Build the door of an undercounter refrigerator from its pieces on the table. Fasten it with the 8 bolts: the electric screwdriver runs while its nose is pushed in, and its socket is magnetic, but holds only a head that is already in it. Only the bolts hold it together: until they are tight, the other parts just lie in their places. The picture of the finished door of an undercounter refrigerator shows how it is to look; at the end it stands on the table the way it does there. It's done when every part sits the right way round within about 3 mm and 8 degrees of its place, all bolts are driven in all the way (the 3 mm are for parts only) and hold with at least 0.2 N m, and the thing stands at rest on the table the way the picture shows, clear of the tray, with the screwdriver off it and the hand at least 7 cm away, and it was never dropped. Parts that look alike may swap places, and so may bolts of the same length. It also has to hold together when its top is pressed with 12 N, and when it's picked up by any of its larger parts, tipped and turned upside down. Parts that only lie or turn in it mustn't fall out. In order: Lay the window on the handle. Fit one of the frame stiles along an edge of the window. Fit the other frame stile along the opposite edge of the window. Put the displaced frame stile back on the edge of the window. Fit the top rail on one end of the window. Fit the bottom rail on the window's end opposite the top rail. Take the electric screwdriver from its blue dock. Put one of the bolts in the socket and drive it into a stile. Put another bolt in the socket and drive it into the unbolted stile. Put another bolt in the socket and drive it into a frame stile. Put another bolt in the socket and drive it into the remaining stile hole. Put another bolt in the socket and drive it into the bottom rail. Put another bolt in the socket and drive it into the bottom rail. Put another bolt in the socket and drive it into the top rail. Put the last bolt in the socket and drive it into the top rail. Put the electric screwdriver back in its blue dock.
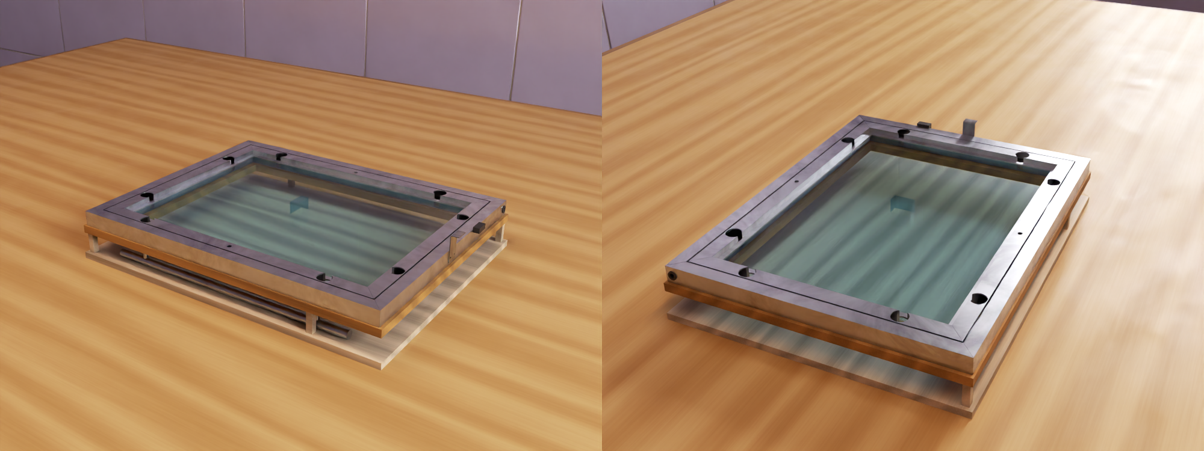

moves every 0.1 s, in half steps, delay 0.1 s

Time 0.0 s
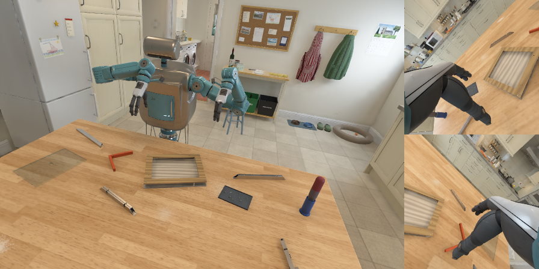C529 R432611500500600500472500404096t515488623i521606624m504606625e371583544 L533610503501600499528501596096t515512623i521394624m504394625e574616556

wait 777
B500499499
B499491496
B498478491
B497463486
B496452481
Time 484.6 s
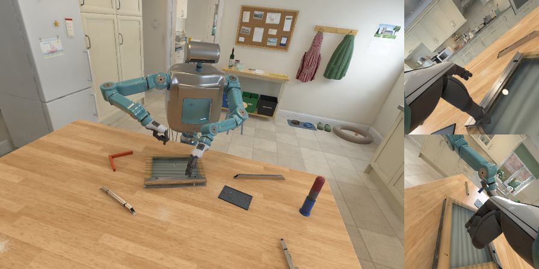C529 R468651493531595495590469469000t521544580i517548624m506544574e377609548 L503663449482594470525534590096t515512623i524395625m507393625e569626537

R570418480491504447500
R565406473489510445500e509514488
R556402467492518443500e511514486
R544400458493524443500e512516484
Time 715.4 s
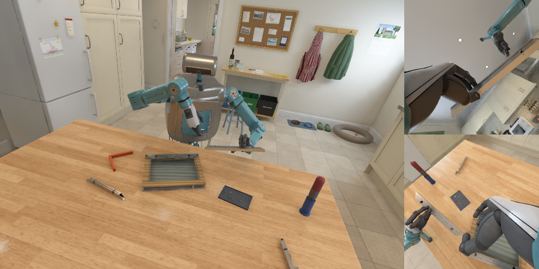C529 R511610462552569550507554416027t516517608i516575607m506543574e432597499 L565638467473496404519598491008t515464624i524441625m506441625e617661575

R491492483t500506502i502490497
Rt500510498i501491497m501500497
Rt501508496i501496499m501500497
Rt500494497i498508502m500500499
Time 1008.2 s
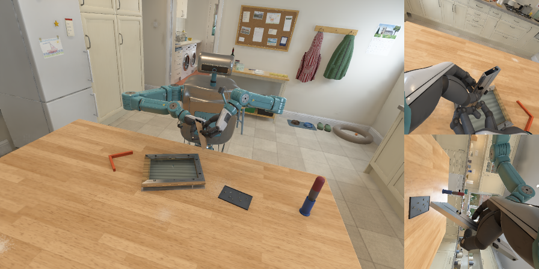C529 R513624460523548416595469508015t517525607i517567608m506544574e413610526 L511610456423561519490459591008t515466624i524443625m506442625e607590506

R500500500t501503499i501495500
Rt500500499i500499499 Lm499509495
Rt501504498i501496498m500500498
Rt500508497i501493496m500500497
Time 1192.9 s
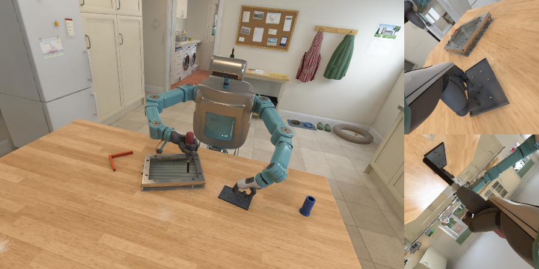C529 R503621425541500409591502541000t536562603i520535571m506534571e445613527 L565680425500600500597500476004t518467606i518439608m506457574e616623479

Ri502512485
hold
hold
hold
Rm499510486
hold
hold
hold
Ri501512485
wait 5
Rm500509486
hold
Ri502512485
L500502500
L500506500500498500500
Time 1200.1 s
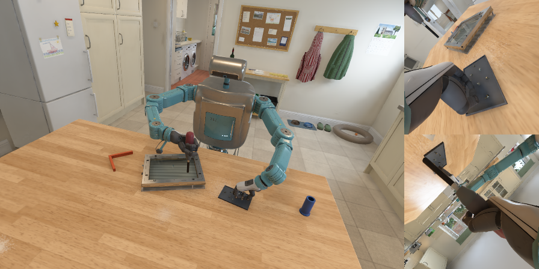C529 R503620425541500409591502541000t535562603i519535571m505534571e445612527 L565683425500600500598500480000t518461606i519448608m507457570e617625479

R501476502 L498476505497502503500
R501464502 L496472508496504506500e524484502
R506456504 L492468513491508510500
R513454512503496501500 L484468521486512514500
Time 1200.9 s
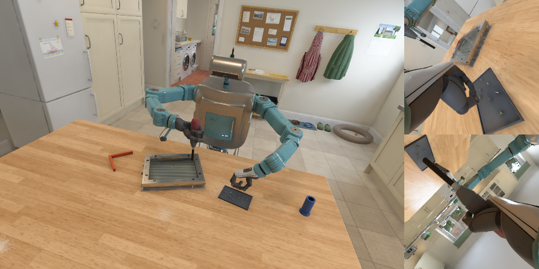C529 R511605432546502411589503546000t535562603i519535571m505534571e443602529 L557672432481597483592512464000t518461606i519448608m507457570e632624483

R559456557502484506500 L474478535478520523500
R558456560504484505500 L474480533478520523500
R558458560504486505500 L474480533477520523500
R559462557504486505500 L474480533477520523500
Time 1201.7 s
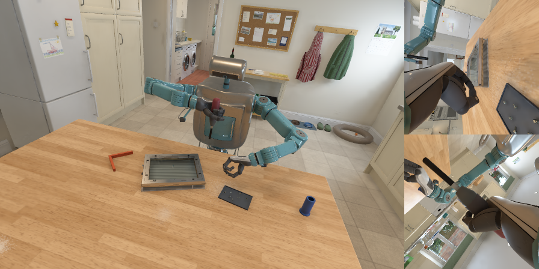C529 R533589454562507421578506562000t535562603i519535571m505534571e443588533 L544662444444575464572522434000t518461606i519448608m507457570e641630489

R507494508 L474484533478520521500
L473482531477520523500
L471478532477520523500
R501498502i502511484 L471480532478520523500
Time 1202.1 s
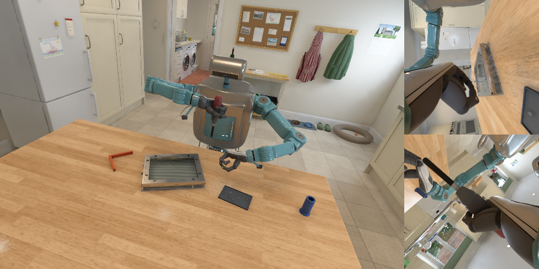C529 R534589456563507422577506563000t535562603i519535571m505534571e443587533 L537658451428558462557519421000t518461606i519448608m507457570e641636491

L472480529478520523500
L474480528478520521500
L472480529476520521500
L470480530477520523500e484520502
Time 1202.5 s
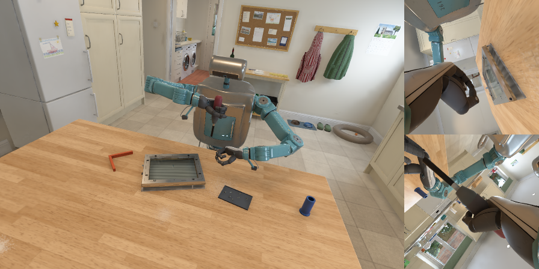C529 R534589456563507422577506563000t536562603i520535571m505534571e443587533 L530652458413537467540512409000t518461606i519448608m507457570e638641492

Rm501510486 L470480530478518523500
L472482529480518520500
L475484526481516519500
L480488520485514516500
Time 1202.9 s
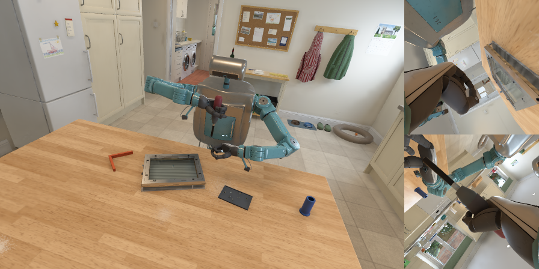C529 R534589456563507422577506563000t536562603i520535571m506534571e443587533 L524648464406521473528504404000t518461606i519448608m507457570e634645492

L486490516487510511500
Rm500510486 L491494512492506507500
L496496506
hold
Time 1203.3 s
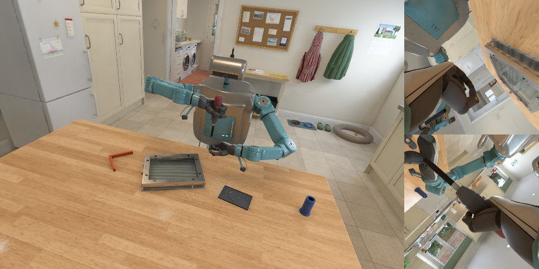C529 R534589456563507422577506563000t536562603i520535571m506534571e443587533 L522646466404514477523500403000t518461606i519448608m507457570e632647492

Rm499510486
Ri502512485
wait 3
Lt499499499
hold
hold
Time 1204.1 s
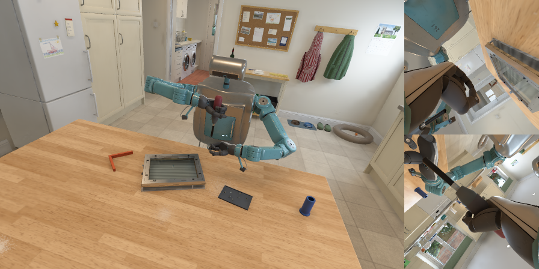C529 R534589456563507422577506563000t536562603i520535571m505534571e443587533 L522646466404514477523500403000t517461606i519448608m507457570e632647492

hold
Rm500510487 Lt500499500
hold
hold
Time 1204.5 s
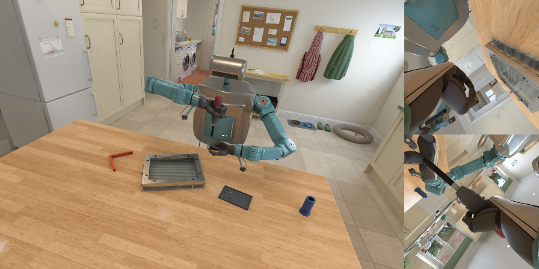C529 R534589456563507422577506563000t536562603i520535571m505534571e443587533 L522646466404514477523500403000t517461606i519448608m507457570e632647492

hold
hold
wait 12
R500502500
R498510501m500509486 L500500500498500501500
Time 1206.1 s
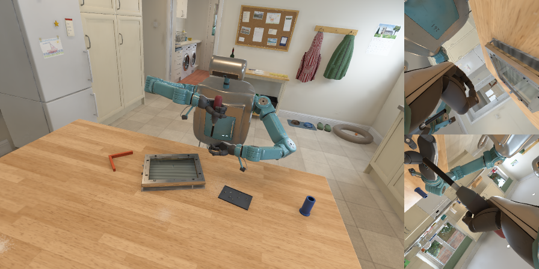C529 R534589456563507422577506563000t536562603i520535571m505534571e443588533 L522646466404514477523500403000t517461606i519448608m507457570e632647492

R499520503
R499532503502498499500 L500500500496500501500
R501542502502496499500 L500500500496500501500
R501550502501496497500 L500500500496500501500
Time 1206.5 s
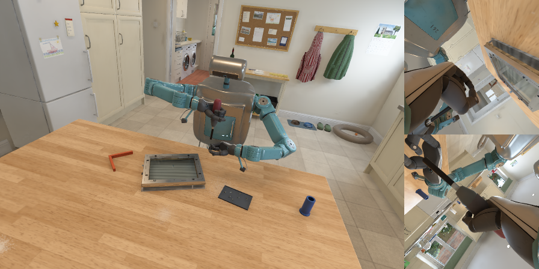C529 R534595456564506423577505564000t536562603i520535571m505534571e442592532 L522646466404512477523498403000t517461606i519448608m507457570e632648492

R501546502 Lt501499500
R498538501 Li500501500
R500526500
R500516500 Lt500499499
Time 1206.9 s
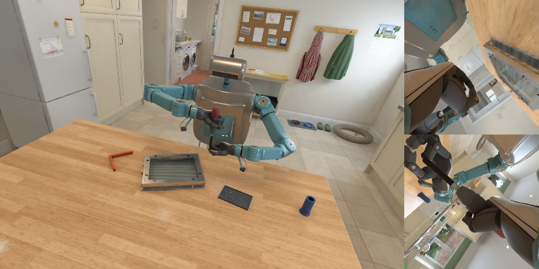C529 R534604456565505424576504565000t536562603i520535571m505534571e441598532 L522646466404512476523497403000t518461606i519448608m507457570e632648493

R500508500 Li500502499
hold
hold
hold
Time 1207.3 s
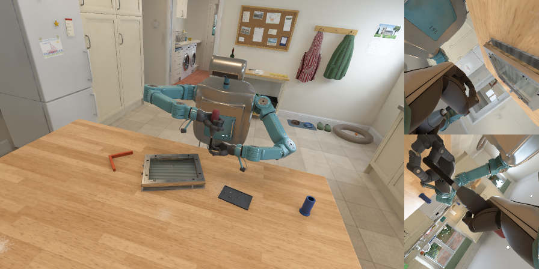C529 R534605456565506424576504565000t536562603i520535571m505534571e441599531 L522646466404512476523497403000t518461606i519448608m507457570e632648493

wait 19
Rm500510487
hold
hold
hold
hold
hold
hold
Ri501512485
Lt500499500
hold
Ri502512485
hold
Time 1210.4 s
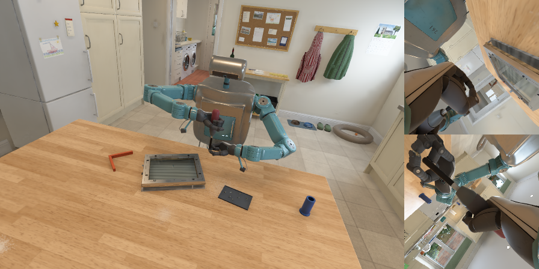C529 R534605456565506424576504565000t535562603i519535571m505534571e441599531 L522646466404512476523497403000t518461606i519448608m507457570e632648493

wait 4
L500498500502500499500
L500494500504500501500
L498490501506500500500
Rm500509486 L498488501506500498500
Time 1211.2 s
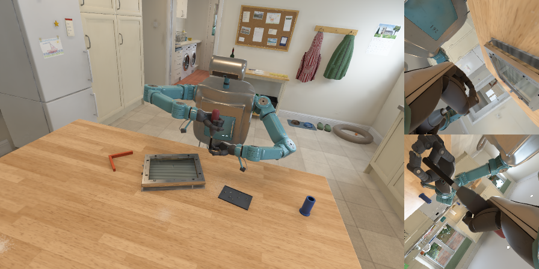C529 R534605456565506424576504565000t535562603i519535571m505534571e441599531 L522645466404512477523499403000t518461606i519448608m507457570e632647492

L498488501504500499500
L500492500
L500494500
L501496502
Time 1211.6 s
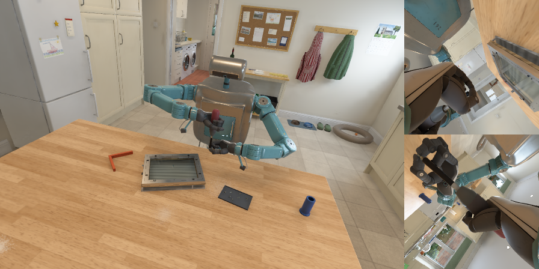C529 R534605456565506424576504565000t535562603i519535571m505534571e441599531 L521643466404514477523501403000t518461606i519448608m507457570e631647492

L501496502
L500496500
L500496500
L500496500
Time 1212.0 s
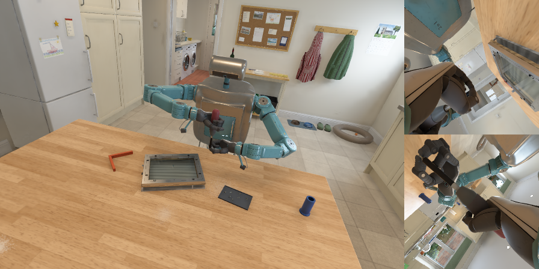C529 R534605456565506424576504565000t535562603i519535571m505534571e441599531 L521642466404513477523501403000t518461606i519448608m507457570e632646492

L500496500
hold
hold
hold
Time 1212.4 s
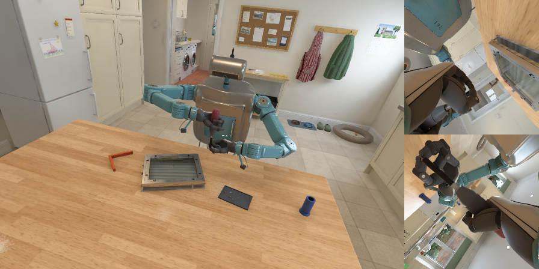C529 R534605456565506424576504565000t535562603i519535571m505534571e441599531 L521642466404513477523501403000t518461606i519448608m507457570e631646492

L500500500
L500504500
Ri503512485 L500510500
L498518501
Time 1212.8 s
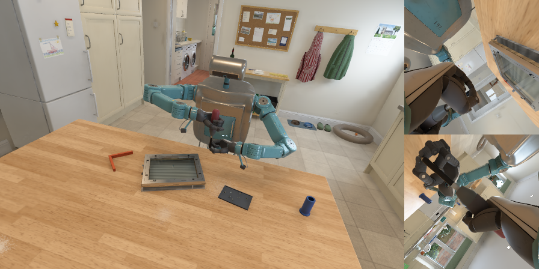C529 R534605456565506424576504565000t535562603i519535571m505534571e441599531 L521642466404513477523501403000t518461606i519448608m507457570e631647492

L498518501e501502502
Ri502512485 L499512503
L501506502
hold
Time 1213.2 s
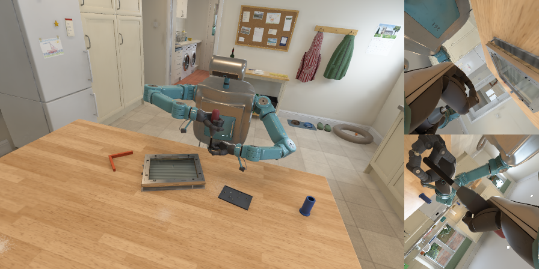C529 R534605456565506424576504565000t536562603i520535571m506534571e441599531 L521645466404513477523501403000t518461606i519448608m507457570e631647492

L500500500
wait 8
Ri501512485
hold
Rm500510487
hold
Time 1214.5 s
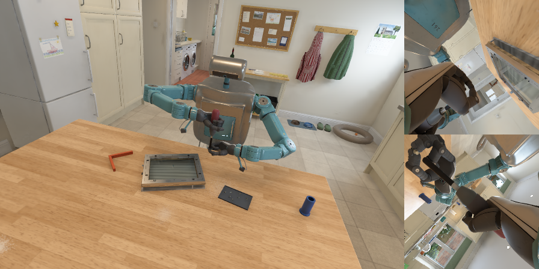C529 R534605456565506424576504565000t535562603i519535571m506534571e441599531 L521645466404513477523501403000t518461606i519448608m507457570e631647492

hold
hold
Ri502512485
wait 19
Rm499509486
Ri503512485
hold
hold
hold
hold
Ri502512485m500510486
hold
hold
hold
hold
hold
hold
hold
hold
hold
Rm500510487
hold
Ri501512485
hold
hold
hold
hold
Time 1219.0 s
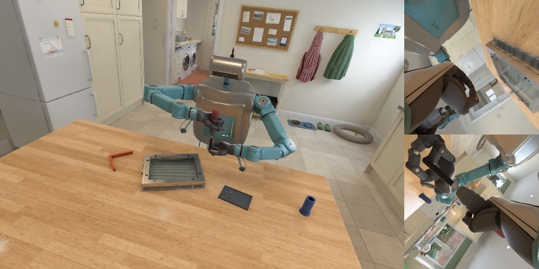C529 R534605456565506424576504565000t535562603i519535571m506534571e441599531 L521645466404513477523501403000t518461606i519448608m507457570e631647492

Rm501509486
Ri502512485
hold
L500498500
L500494500499500503500
L502492499500502506500e494516506
Rm500510487 L503490501499502509500
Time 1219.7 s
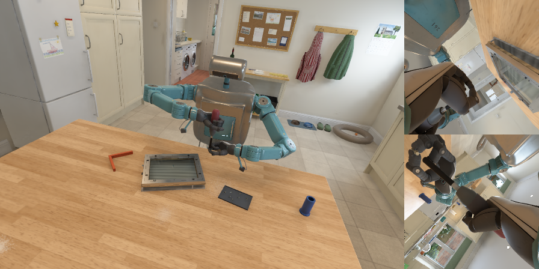C529 R534605456565506424576504565000t535562603i519535571m506534571e441599531 L521645466403512477523501403000t518461606i519448608m507457570e631648493

L501490502
L501490502499500504500
L500492500
Rm499509486 L500494500
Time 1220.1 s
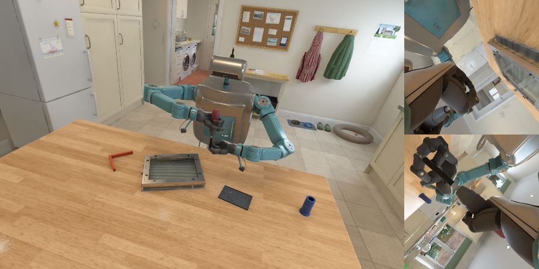C529 R534605456565506424576504565000t535562603i519535571m506534571e441599531 L521642466403508478523502403000t518461606i519448608m507457570e631650493

hold
L501496502
hold
L500498500
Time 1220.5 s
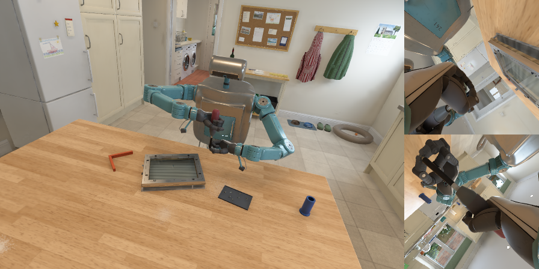C529 R534605456565506424576504565000t535562603i519535571m505534571e441599531 L521642466403508478523502403000t518461607i519448608m507457570e631649493

L500498500
L500496500
L500496500
Ri503512485m500510487 L500496500
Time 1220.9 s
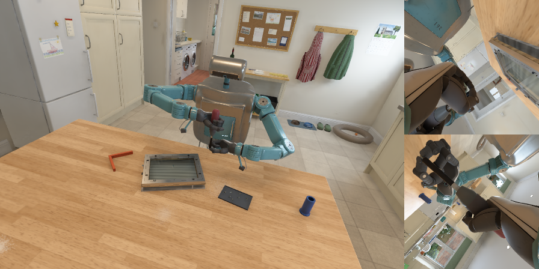C529 R534605456564506424576504565000t535562603i519535571m505534571e441599531 L521641466403508478523502403000t518461607i519448608m507457570e631649493

hold
hold
L500502500
L500504500
L500510500
